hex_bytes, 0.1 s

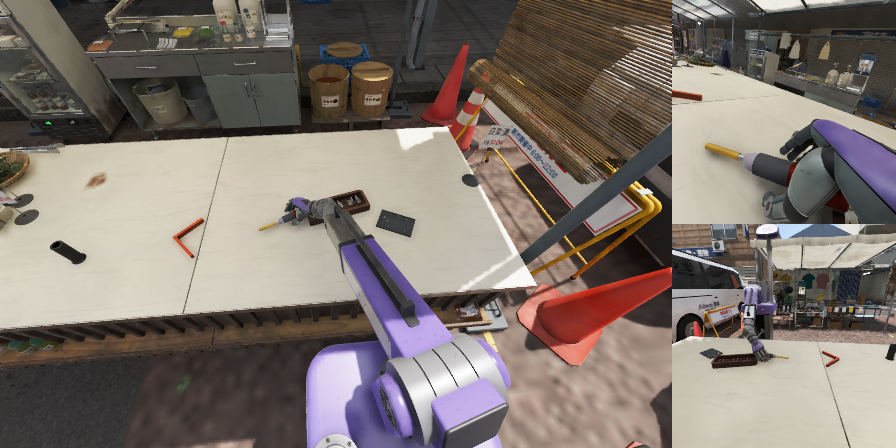R -188 862 666, -51 86 -5, -44 -21 87, 54, tips 15 13 121, 21 82 123, 4 82 123, -12 82 119, -27 84 106. Base. Head -5 54. Camera 1653, 0 81 59, 100 0 0

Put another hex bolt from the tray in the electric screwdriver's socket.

84280277D8008008006BC800800800800800800800800800800800800800800800800800800800800
